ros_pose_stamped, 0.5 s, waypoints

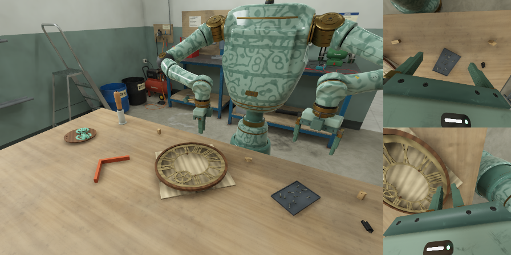R 369 -156 113, 1 0 -100, -98 -18 -1, 21. L 367 290 172, 0 0 -100, 26 97 0, 110. Base. Camera 1098 218 578, -75 -44 -49, -50 87 -1
right_pose: {position: {x: 0.3692, y: -0.1556, z: 0.1133}, orientation: {x: -0.767, y: 0.642, z: -0.004, w: 0.003}}
right_gripper: {position: 0.0209}
left_pose: {position: {x: 0.3667, y: 0.2902, z: 0.1721}, orientation: {x: 0.129, y: 0.992, z: 0.002, w: 0.001}}
left_gripper: {position: 0.1100}
base: {forward: 0.0000, left: 0.0000, turn_left: 0.000}

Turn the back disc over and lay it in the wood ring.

right_pose: {position: {x: 0.3918, y: -0.2860, z: 0.2631}, orientation: {x: -0.767, y: 0.642, z: -0.004, w: -0.001}}
left_pose: {position: {x: 0.3669, y: 0.2903, z: 0.1720}, orientation: {x: 0.129, y: 0.992, z: 0.002, w: 0.001}}
